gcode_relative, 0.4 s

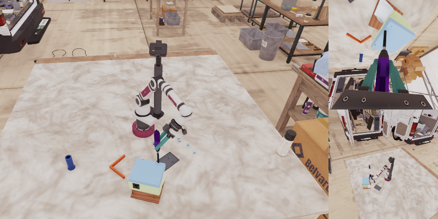R 310 344 317, 60 -35 -72, 63 76 16, 30. Camera 1042 869 1292, -65 -43 -63, -57 82 3

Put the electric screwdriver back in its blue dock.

G91 G1 X-6.9 Y-15.3 Z-2.5 A6.6 B-3.9 C-0.3 S0.0
